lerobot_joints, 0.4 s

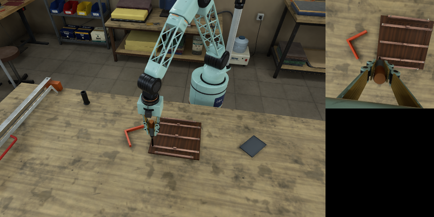R joints 77 32 105 0 43 -26, 196 -720 159, 0 -1 -100, 77 64 0, 30. Torso joints 10. Base. Camera 856 -1169 1120, -56 45 -70, 63 78 0
{"j1.pos": 76.8, "j2.pos": 31.8, "j3.pos": 104.7, "j4.pos": -0.3, "j5.pos": 43.3, "j6.pos": -26.4, "grip.pos": 17, "t1.pos": 10.2, "forward.pos": 0.0, "left.pos": 0.0, "turn_left.pos": 0.0}

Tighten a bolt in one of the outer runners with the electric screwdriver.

{"j1.pos": 71.4, "j2.pos": 30.0, "j3.pos": 108.9, "j4.pos": -13.6, "j5.pos": 38.4, "j6.pos": -10.6, "grip.pos": 0, "t1.pos": 10.4, "forward.pos": 0.0, "left.pos": 0.0, "turn_left.pos": 0.0}
